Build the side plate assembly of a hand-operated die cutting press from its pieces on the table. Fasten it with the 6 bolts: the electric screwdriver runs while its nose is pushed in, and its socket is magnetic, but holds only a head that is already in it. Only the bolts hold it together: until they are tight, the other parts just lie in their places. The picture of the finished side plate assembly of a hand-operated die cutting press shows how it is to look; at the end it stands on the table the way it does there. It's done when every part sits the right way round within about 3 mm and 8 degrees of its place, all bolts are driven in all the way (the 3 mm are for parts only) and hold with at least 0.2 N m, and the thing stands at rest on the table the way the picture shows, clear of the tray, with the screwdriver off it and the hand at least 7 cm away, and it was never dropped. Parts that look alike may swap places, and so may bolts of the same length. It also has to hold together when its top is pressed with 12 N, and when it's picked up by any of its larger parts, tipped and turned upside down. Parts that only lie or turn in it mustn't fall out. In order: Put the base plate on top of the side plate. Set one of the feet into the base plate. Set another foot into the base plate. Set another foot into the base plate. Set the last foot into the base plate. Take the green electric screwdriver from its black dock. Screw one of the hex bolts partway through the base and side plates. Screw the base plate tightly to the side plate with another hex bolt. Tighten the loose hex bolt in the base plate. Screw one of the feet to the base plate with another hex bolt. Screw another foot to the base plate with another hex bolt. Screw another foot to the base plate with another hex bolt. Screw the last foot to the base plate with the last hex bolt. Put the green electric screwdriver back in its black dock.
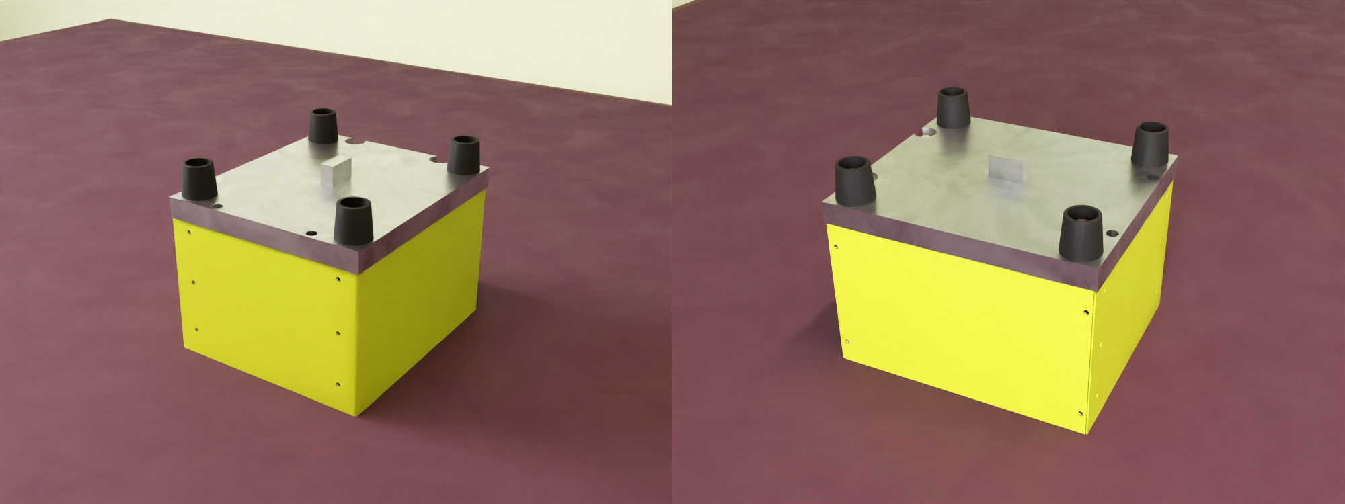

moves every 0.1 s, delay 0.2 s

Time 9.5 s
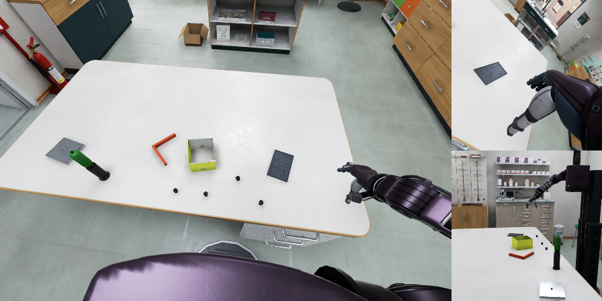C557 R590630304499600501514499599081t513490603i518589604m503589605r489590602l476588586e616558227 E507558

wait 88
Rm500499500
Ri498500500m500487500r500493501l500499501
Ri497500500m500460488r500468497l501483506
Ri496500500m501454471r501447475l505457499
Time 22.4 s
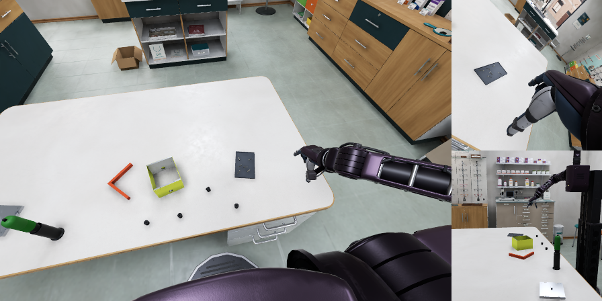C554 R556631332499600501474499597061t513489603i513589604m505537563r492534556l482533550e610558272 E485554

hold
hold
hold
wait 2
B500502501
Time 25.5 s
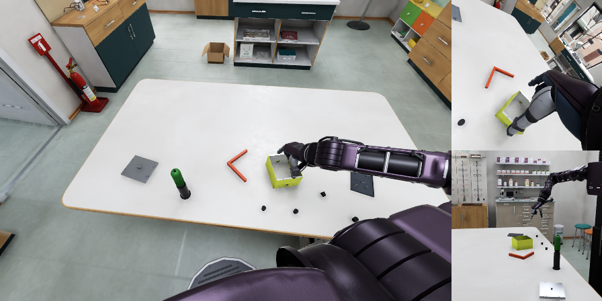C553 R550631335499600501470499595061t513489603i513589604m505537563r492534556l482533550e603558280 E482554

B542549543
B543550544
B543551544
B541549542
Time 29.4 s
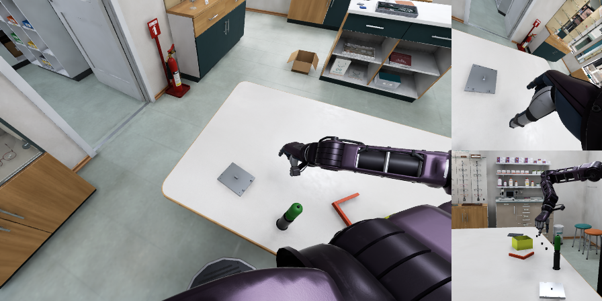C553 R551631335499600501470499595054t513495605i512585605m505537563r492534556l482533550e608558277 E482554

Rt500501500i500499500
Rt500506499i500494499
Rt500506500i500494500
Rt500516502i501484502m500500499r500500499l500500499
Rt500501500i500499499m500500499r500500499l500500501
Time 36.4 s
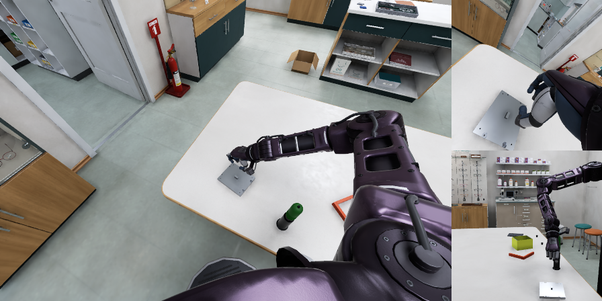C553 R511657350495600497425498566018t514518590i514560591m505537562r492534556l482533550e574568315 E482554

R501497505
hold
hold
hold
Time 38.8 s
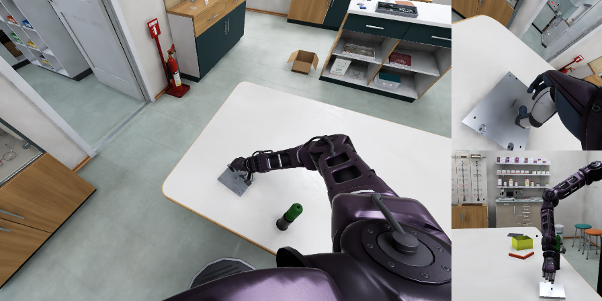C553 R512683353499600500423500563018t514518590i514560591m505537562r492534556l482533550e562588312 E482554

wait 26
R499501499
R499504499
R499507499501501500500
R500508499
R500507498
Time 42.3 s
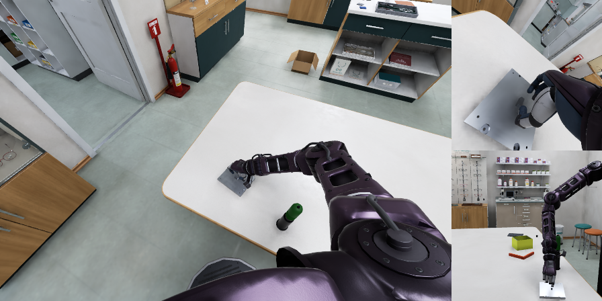C553 R512687353499600501423499564018t514518590i514560591m505537562r492534556l482533550e560591310 E482554

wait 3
R499502499
R499504499
R499505499
R500505500
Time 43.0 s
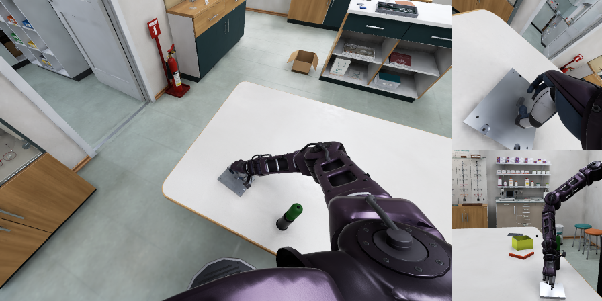C553 R512688353499600501423499564018t514518590i514560591m505537562r492534556l482533550e560592310 E482554

R500505499
R500505499
R499505500
R499505500
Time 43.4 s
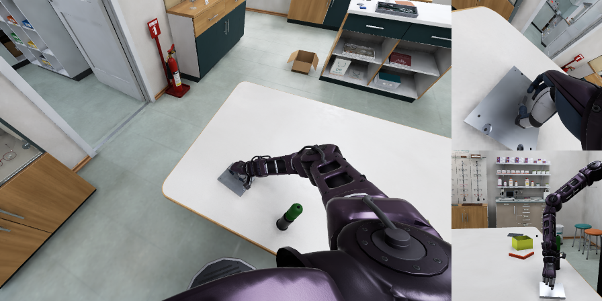C553 R512691353499600501423499564018t514518590i514560591m505537562r492534556l482533550e558594309 E482554

hold
R500502499
R500502499
hold
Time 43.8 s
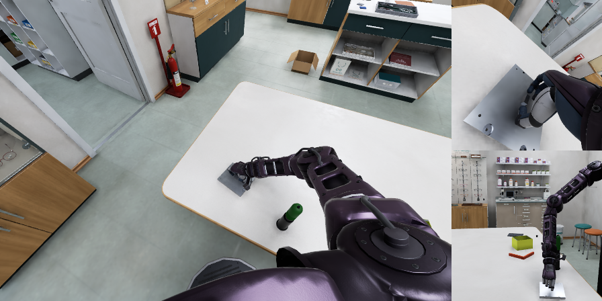C553 R512692353499600501423499564018t514518590i514560591m505537562r492534556l482533550e557595309 E482554

R499502499
R499502499
R499502499
R500501499
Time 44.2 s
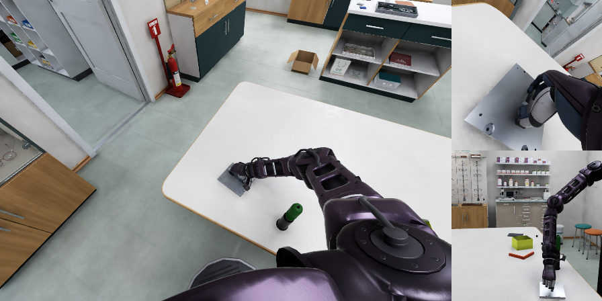C553 R512693353499600501423499564018t514518590i514560591m505537562r492534556l482533550e556596309 E482554

R499499499
Ri499501501
hold
R500500500
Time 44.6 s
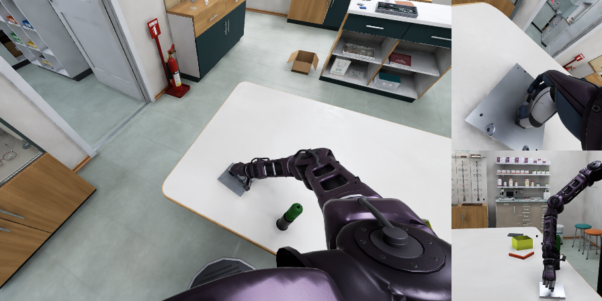C553 R512693353499600501423499564018t514518590i514561591m505537562r492534556l482533550e556596309 E482554

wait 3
Rt501505500i501495500
R500500499
Ri501495500
Rt500502500i500495500
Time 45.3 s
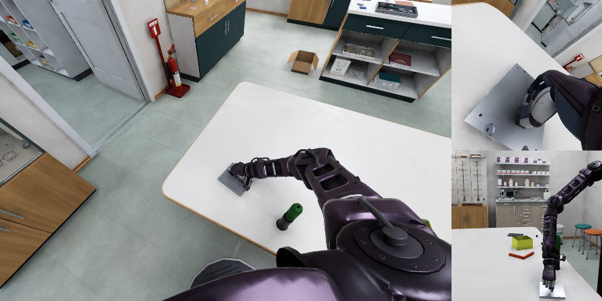C553 R512693353499600501423499564015t514520590i514558591m505537562r492534556l482533550e556596309 E482554

Ri500495500
Rt500502500i500495500
Rt500503500i500501500
Rt500504500
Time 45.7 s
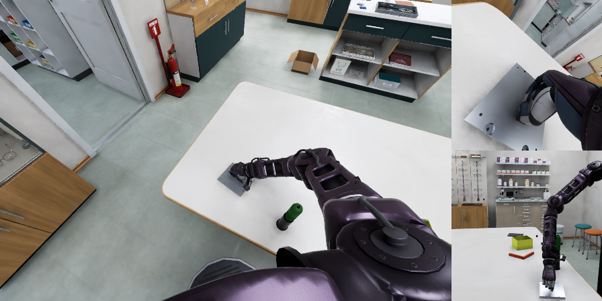C553 R512693353499600501423499564009t514523590i515553592m505536562r492534556l482533550e556596309 E482554

Rt500500499i500498499
Rt500502498i501494498m500500498r500500498l500500499
Ri501493498m500500497l500500498
Rt501503499r500500497l501500498
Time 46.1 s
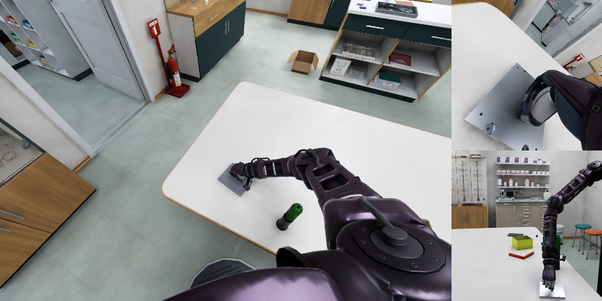C553 R512693353499600501423499564007t514525590i515553591m505536562r492534556l482533550e555596309 E482554

Rm500500497l501500498
Rr500500498l501500498
Rt500504499m500500497r500500498l500500498
Rr500500498l500500498
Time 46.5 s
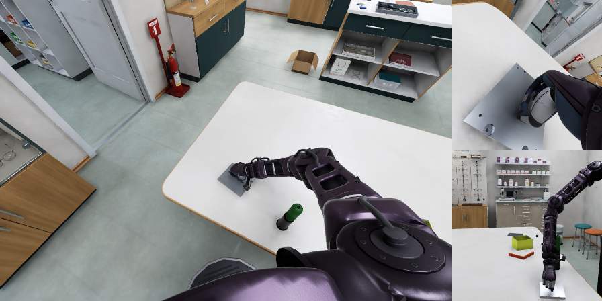C553 R512693353499600501423499564007t515525590i515552591m505537558r492534552l483533547e556596308 E482554

Rt501507497i502492496m500500497r500500498l500500498
Rt502513494i503487493r500501498l500501499
Rt502516492i503484490m500501498l500501499
Ri501483490r500501498l500501499
Rt502516492m500501499l500501499
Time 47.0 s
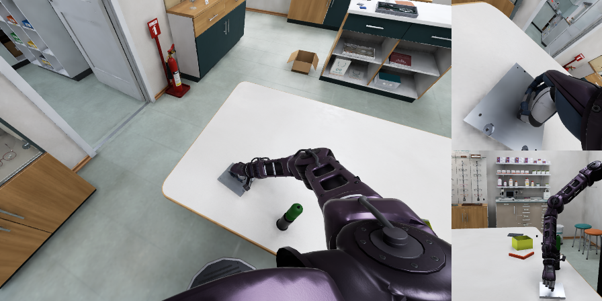C553 R512693353499600501423499564006t515526590i520552592m505537554r492534549l482534545e556596308 E482554

Rr499501499l500501499
Rr499501499l500501499
hold
Rt504517491r500501499
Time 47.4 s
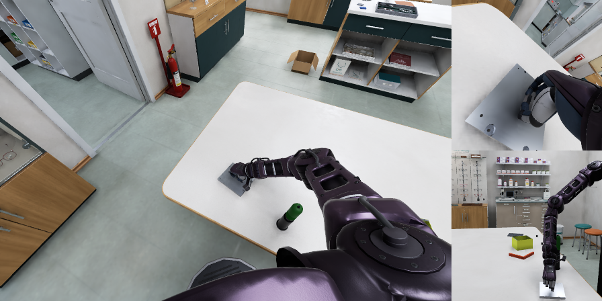C553 R512693353499600501423499564007t513526590i515552592m505538553r491536547l482535543e556596309 E482554

R501499500
R501497500
R501496500
R500494500
R499492499i504483489
R498492499
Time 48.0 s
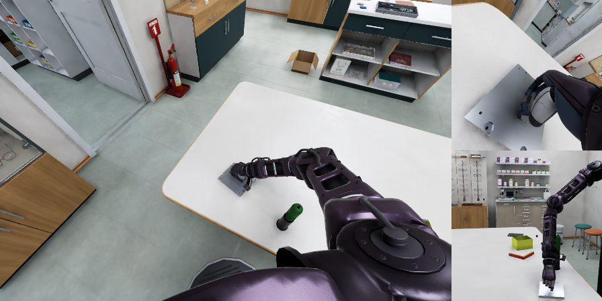C553 R513693353499600501423499564007t514526591i515551592m505538553r492536547l482535543e556595308 E482554

R499493499
R499494499
hold
hold
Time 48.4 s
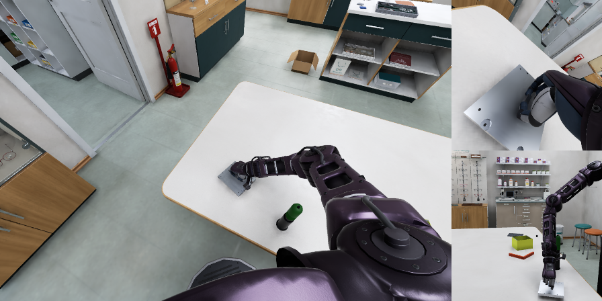C553 R512691353499600501423499564007t515525591i515551592m505538553r492536547l482535543e558594309 E482554

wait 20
R500498500500501500500
R500498500500502500500
R501498501500504500500
R502498503500505500500
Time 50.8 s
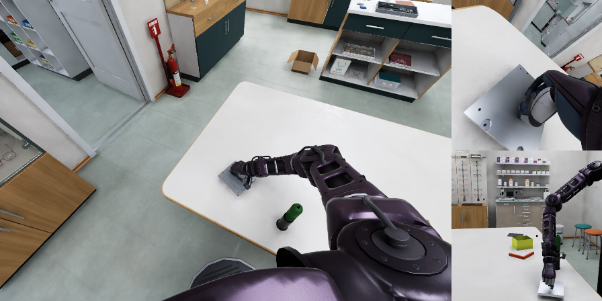C553 R512691353499600501424499565007t515525591i515551592m505538553r492536547l482535543e558594309 E482554

R502498505500507500500
R502498506500509500500
R503498506500511500500
R504498508500513500500
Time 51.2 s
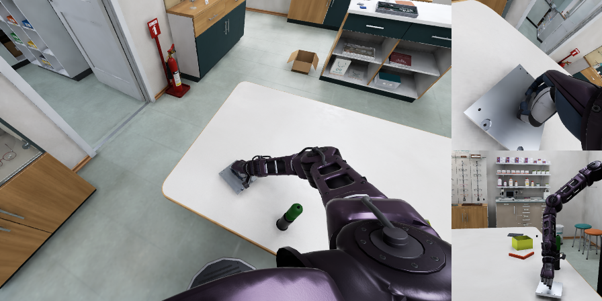C553 R513691355499600500431499572007t515525591i515551592m505538553r492536547l482535543e558595308 E482554

R505498509500514499500
R505498511501516499500t501517490
R506498510501516500500
R506498510500517500500
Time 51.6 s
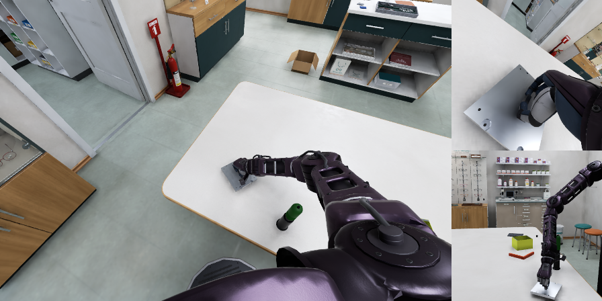C553 R515691359500600500446500584007t515525591i515551592m505538553r492536547l482535543e558598306 E482554

R506497510500516500500
R505498510500515500500
R504498509501513500500
R503498507501511500500
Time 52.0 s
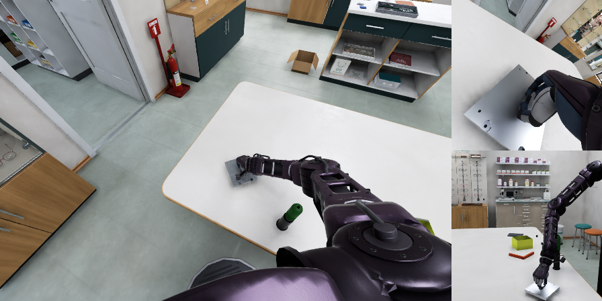C553 R518691364500600500466500594007t515525591i515551592m505538553r492536547l482535543e557601304 E482554

R503498505500509500500
R502497504500507500500
R501497504500505499500
R500497502501504499500
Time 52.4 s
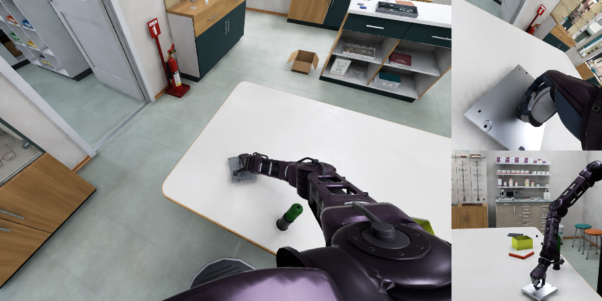C553 R520691366499600500479500598007t515525591i515551592m505538553r492536547l482535543e555602303 E482554

R500497501
R500498499500501500500
hold
hold
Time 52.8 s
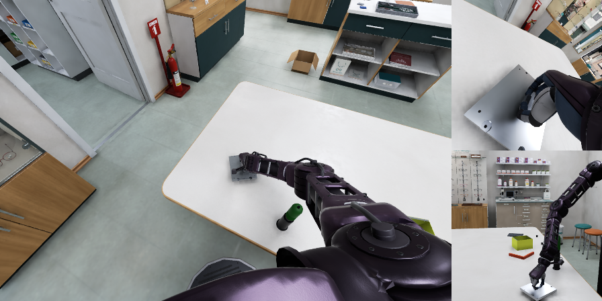C553 R520691367500600501483499599007t515525591i515551592m505538553r492536547l482535543e554602303 E482554

hold
R499497499
R499494499e500496501
R499488499e500489501
R499480499e500481501
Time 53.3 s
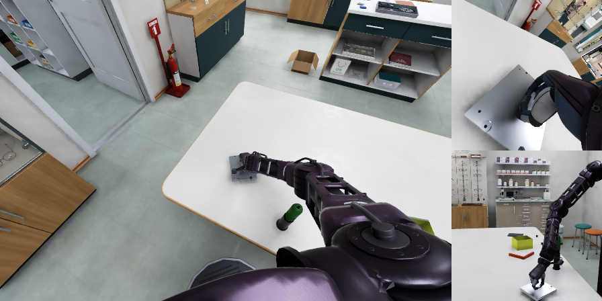C553 R520691367500600500483500599007t515525591i515551592m505538553r492536547l482535543e554602303 E482554

R499472499e500474501
R500467499e500469500
R500466498e499467500
R500468498e497468499
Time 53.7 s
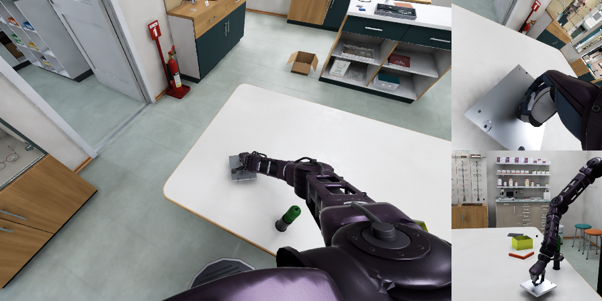C553 R520690368500600500483500599007t515525591i515551592m505538553r492536547l482535543e554600304 E482554

R500472498e494471498
R499478498e492477497
R499486498e493485497
hold
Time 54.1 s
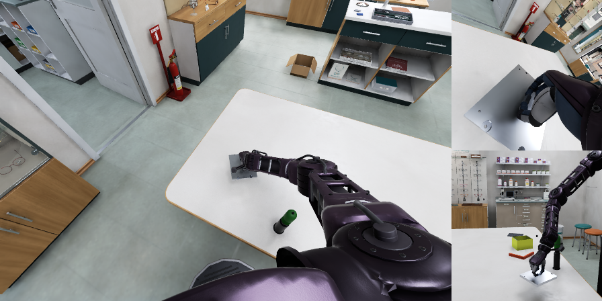C553 R520689368500600500483500599007t515525591i515551592m505538553r492536547l482535543e555600304 E482554

hold
hold
hold
hold
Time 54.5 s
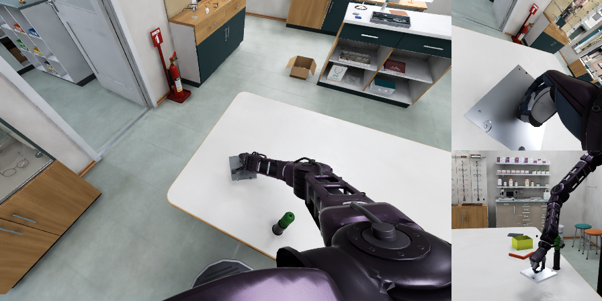C553 R520691367500600500483500599007t515525591i515551592m505538553r492536547l482535543e553602303 E482554

hold
hold
hold
B499499500
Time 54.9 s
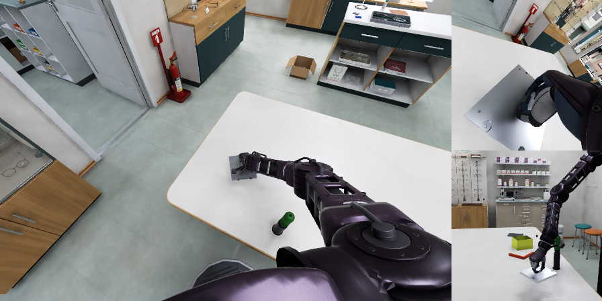C553 R520691367500600500483500599007t515525591i515551592m505538553r492536547l482535543e553602303 E482554

B495494498
B487486494
B478476490
B470468486
